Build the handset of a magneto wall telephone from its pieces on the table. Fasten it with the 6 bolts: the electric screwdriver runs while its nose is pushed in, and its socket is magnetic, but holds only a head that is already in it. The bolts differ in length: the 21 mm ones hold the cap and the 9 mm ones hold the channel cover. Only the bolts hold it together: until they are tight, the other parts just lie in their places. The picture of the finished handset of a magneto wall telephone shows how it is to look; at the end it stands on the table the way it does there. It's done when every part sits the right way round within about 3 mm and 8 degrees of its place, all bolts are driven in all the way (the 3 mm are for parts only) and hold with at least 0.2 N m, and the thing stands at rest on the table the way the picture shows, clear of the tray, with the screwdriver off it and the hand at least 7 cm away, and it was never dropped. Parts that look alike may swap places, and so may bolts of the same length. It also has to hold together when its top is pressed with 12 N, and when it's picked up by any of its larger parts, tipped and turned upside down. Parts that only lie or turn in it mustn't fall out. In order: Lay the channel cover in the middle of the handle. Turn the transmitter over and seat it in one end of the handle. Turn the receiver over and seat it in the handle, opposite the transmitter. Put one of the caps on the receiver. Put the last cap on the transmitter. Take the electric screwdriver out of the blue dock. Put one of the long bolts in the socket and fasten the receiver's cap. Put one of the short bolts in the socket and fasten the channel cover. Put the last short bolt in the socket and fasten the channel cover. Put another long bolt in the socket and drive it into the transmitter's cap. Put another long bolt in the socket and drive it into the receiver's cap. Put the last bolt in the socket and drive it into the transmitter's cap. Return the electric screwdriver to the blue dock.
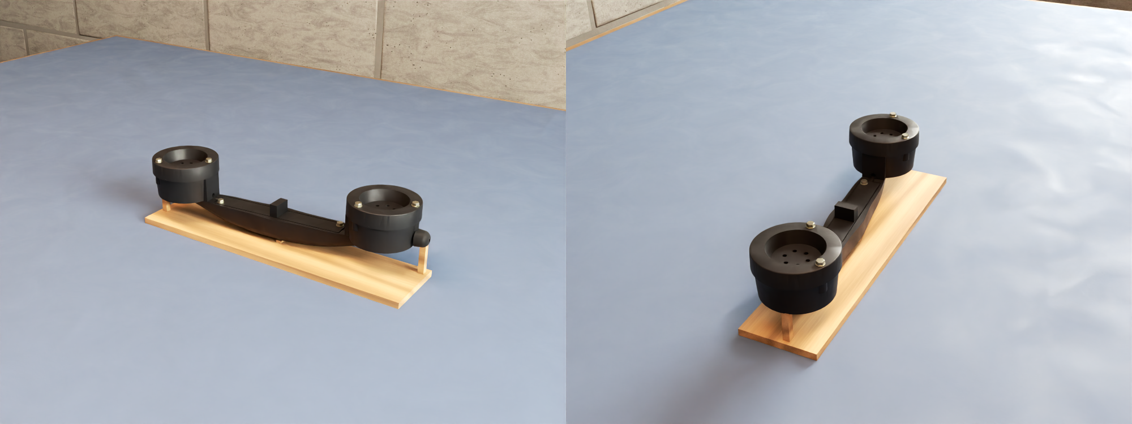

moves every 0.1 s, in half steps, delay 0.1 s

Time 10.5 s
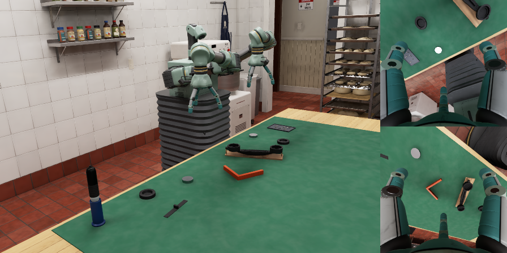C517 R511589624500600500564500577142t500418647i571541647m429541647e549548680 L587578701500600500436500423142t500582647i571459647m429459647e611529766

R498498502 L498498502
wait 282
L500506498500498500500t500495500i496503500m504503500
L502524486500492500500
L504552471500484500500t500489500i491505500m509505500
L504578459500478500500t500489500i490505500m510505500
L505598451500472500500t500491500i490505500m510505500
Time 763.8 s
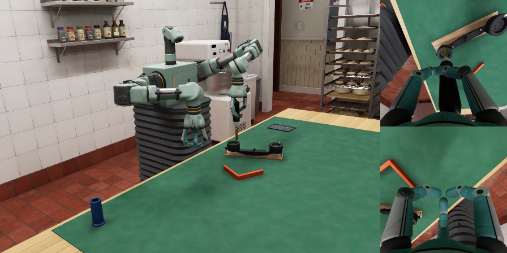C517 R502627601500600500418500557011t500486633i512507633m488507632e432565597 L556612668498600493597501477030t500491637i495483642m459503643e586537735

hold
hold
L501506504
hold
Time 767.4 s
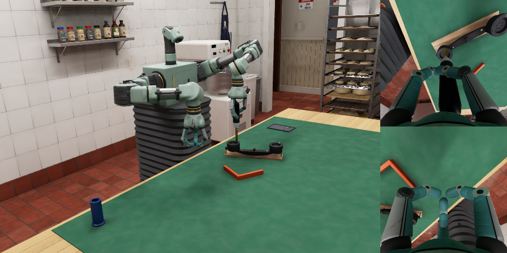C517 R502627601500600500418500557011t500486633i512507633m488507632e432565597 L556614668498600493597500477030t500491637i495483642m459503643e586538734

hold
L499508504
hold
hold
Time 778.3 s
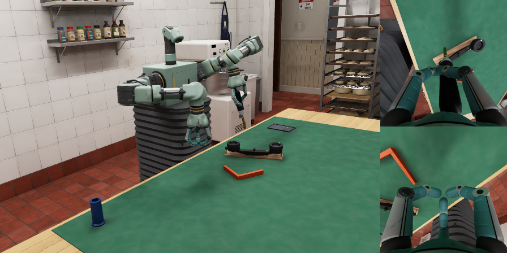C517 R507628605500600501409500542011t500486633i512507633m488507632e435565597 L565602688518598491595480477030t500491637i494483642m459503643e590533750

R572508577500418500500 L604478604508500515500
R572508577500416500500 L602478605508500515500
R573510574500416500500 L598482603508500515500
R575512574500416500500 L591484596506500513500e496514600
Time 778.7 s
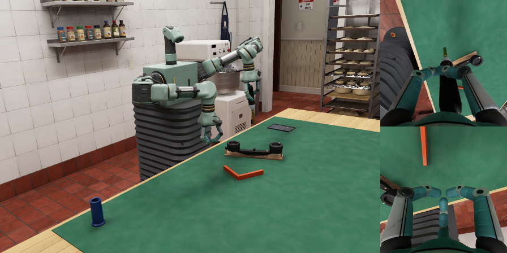C517 R519630617500600500400500496011t500486633i512507633m488507632e450564597 L583599705509599495597490476030t500491637i494483642m459503643e594536774

R580510577500416500500 L583482583506500513500
R580510579502416500500 L571482569503500510500
R580512581502416498500 L554486553503500508500
R578512576502418498500 L534490538503500506500
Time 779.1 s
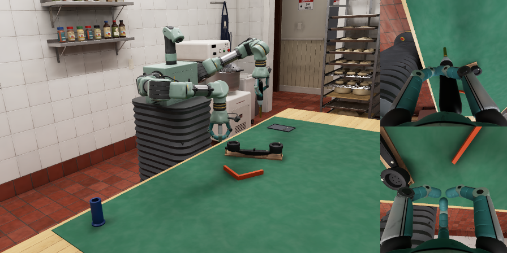C517 R533632630499600500414499449011t500486633i512507633m488507632e467563601 L597597719501600498597498476030t500491637i494483642m459503643e593538789

R573510572500422498500
R565506561500430500500 L503494508
R554506551500440500500
R538504537500458500500
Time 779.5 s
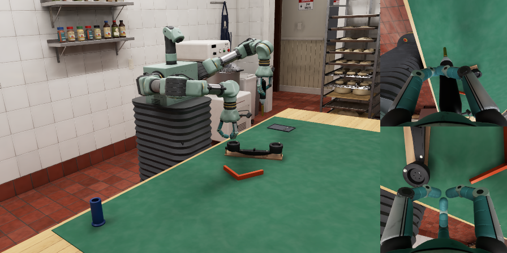C517 R546634641499600500444499417011t500486633i512507633m488507632e483562608 L600597723499600500597501476030t500491637i494483642m459503643e592539793

R519502521500476498500
hold
hold
R498496498
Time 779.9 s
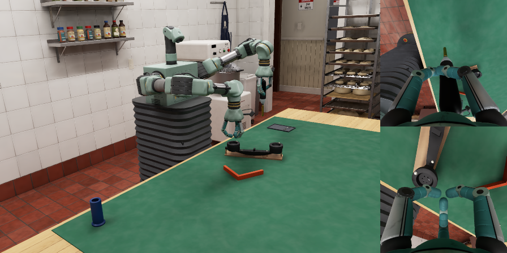C517 R550635645499600500457499410011t500486633i512507633m488507632e489562611 L600597723499600500597501476030t500491637i494483642m459503643e592539793

hold
hold
hold
hold
hold
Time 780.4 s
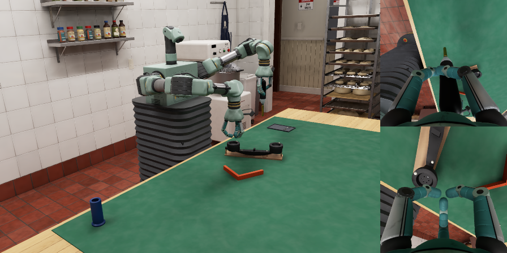C517 R550635645500600500457500410011t500486633i512507633m488507632e489562611 L600597722499600500597501476030t500491637i494483642m459503643e592539793

B500502500
B500507500
B500514500
B500522500
B500530500
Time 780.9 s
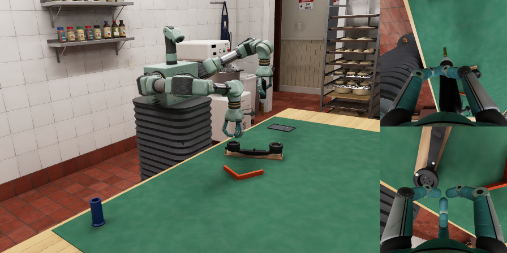C517 R551635646500600500457500410011t500486633i512507633m488507632e491562613 L601597724500600500597500476030t500491637i494483642m459503643e594539795

B500537499
B500543499
B500549499
B500554500
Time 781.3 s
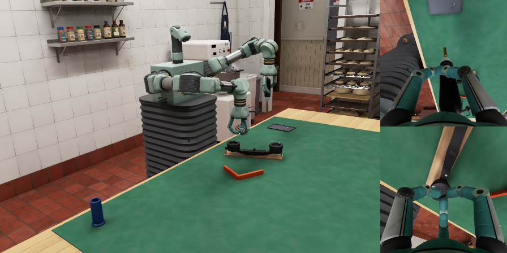C517 R560635657500600500457500410011t500486633i512507633m488507632e500562624 L611597735499600500597500476030t500491637i494483642m459503643e603539805

B500559500
B500563500
B500567499
B500570499
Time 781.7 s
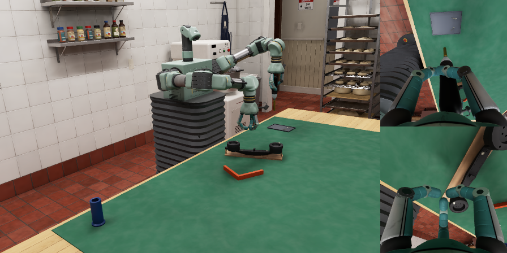C517 R574635675500600500457500410011t500486633i512507633m488507632e514562642 L625597752499600500597500476030t500491637i494483642m459503643e618539823

B501572499
B501572500
B500572500
B500572499
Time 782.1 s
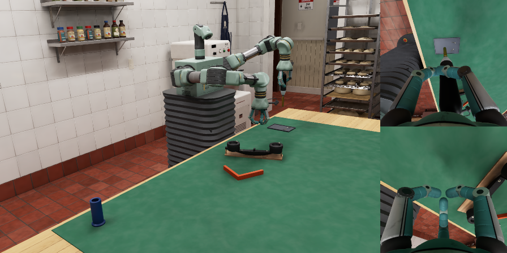C517 R593635697500600500457500410011t500486633i512507633m488507632e532562663 L644597774499600500597501476030t500491637i494483642m459503643e636539844

B500571499
B500569499
B500566500
B500562499
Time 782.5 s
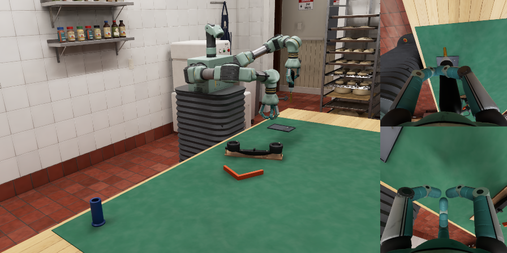C517 R611635719500600500456500410011t500486633i512507633m488507632e550562685 L662597796499600500597501475030t500491637i494483642m459503643e655539866

B500557499
B500552499
B500546500
B500540500
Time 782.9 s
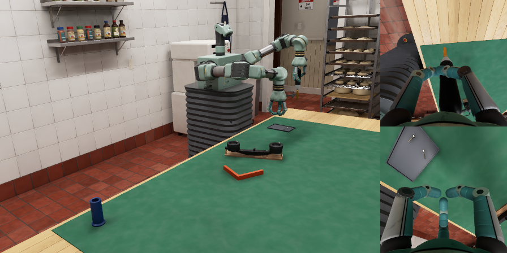C517 R626635736499600500456500410011t500486633i512507633m488507632e565562703 L678597814499600499597501475030t500491637i494483642m459503643e670539883

B500534500
B500527500
B500519500
B500511500
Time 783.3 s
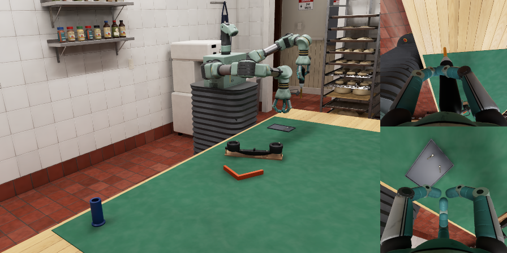C517 R635635747499600500456499410011t500486633i512507633m488507632e574562714 L687597825499600499597501475030t500491637i494483642m459503643e679539894

hold
hold
hold
hold
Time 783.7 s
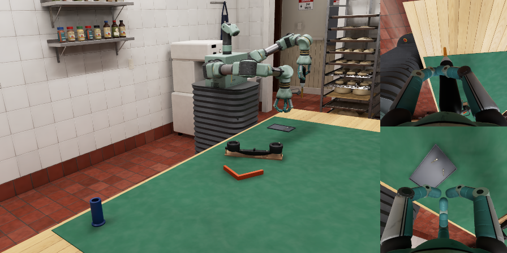C517 R637635749500600500456500410011t500486633i512507633m488507632e576562716 L688597826499600500597501475030t500491637i494483642m459503643e681539896

hold
hold
hold
hold
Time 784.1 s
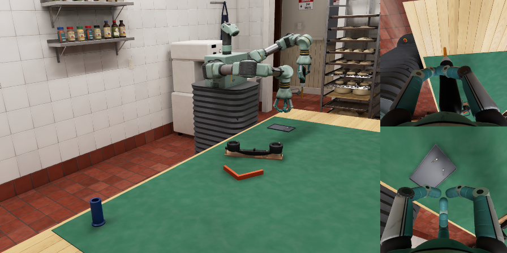C517 R637635750499600500456500410011t500486633i512507633m488507632e576562716 L688597827499600500597501475030t500491637i494483642m459503643e681539897

hold
hold
hold
hold
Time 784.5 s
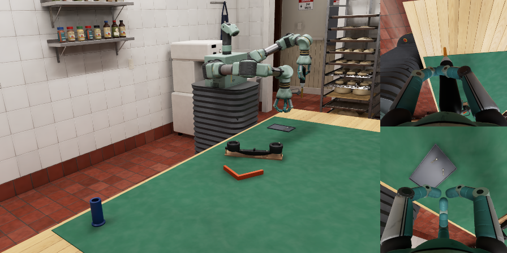C517 R637635749500600500456500410011t500486633i512507633m488507632e576562716 L688597826499600500597501475030t500491637i494483642m459503643e681539897

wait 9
R496512501
R496530501
R494556501
R494574501500498500500
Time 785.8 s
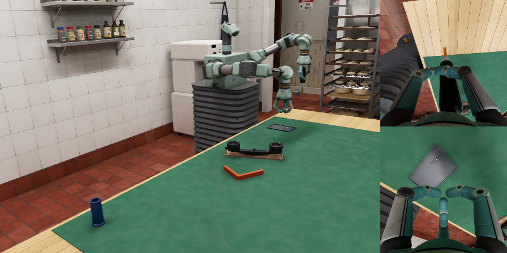C517 R637637749500600500456500410011t500486633i512507633m488507632e576563716 L688597827499600500597501475030t500491637i494483642m459503643e681539897

R494582501
R496580501
R496568501
R496554499
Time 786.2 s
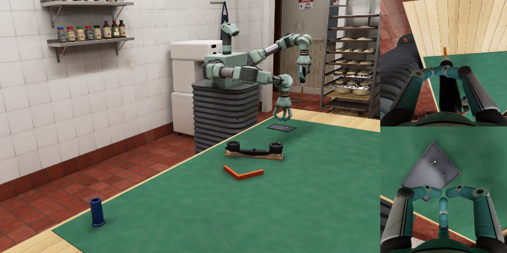C517 R637650749499600500457499410011t500486633i512507633m488507632e578571716 L688597826499600500597501475030t500491637i494483642m459503643e681539897

R496534499
hold
hold
hold
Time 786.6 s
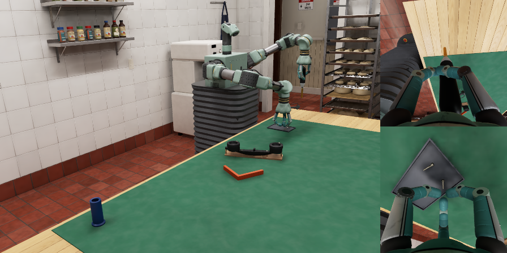C517 R636657749499600500457499410011t500486633i512507633m488507632e578576717 L688597826499600500597501475030t500491637i494483642m459503643e681539897

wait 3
R496496499500498500500
hold
hold
R498498500
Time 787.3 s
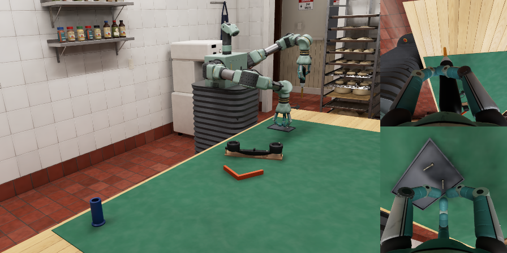C517 R636657749499600500458499409011t500486633i512507633m488507632e578576717 L688597827499600500597501475030t500491637i494483642m459503643e681539897

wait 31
R498498500
R506502501
R514508502t500501500i499500500
R521512503502498500500t500502498i497498498m503499498
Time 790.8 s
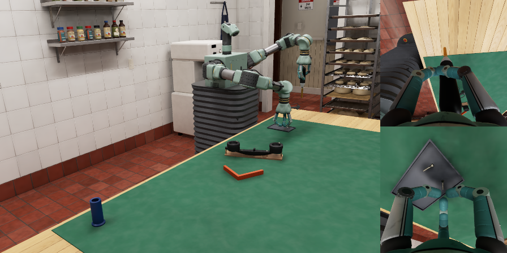C517 R637658749499600500458499409011t500486633i512507633m488507632e578576717 L688597827499600500597501475030t500491637i494483642m459503643e681539897

R521516503t500501500i499500500m501500500
R515518504
R507518503500498498500
R500512502
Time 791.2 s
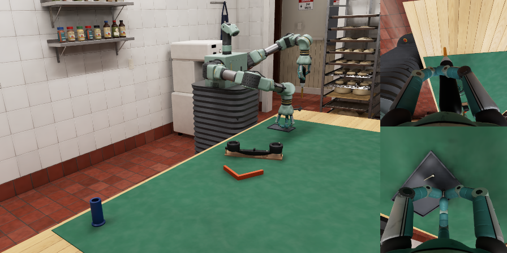C517 R641661750499600501459500409008t500487632i510506632m490506632e581579719 L688597827499600500597501475030t500491637i494483642m459503643e681539897

R498506500
hold
Rt500504500i497498500m503498500
Rt500505500i496497500
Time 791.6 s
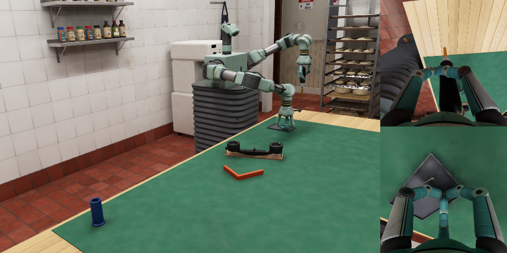C517 R641662750500600500459500409008t500487633i510506632m489506632e582580719 L688597827499600500597501475030t500491637i494483642m459503643e681539897

Rt500505500m504498500
Rt500505500i496497500m504498500
R498496500t500504500i496498500m504498500
R501494506t500501499i498499499m501499499
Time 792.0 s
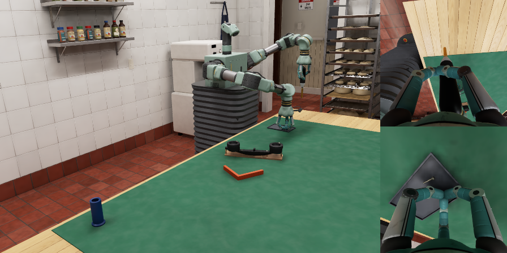C517 R641662750500600500459500409000t500493633i507504634m493505633e582580719 L688597827499600500597501475030t500491637i494483642m459503643e681539897

R506494511t500501498i497498497m501499498
Rt500500499i499499498m500499499
Rt500496500i503502500m497502500
Rt500494499i506503499m495503500
